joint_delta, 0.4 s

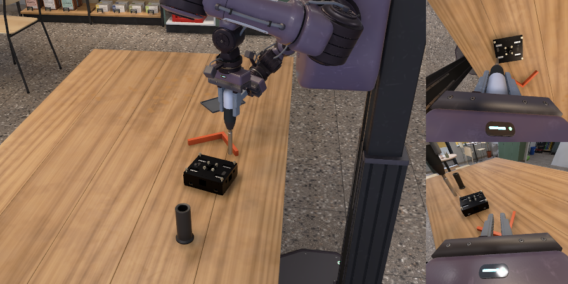R joints 48 88 -118 118 24 20 -134, 342 -222 142, 56 72 -42, 79 -61 0, 14. L joints 111 14 -110 125 -67 8 78, 311 17 249, 0 0 -100, 86 -51 0, 35. Torso joints 803. Base. Camera 144 1197 896, 15 -83 -53, -99 -17 -3

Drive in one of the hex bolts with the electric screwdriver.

R500500500501500499499500 L453433483458515455522465 B500500500
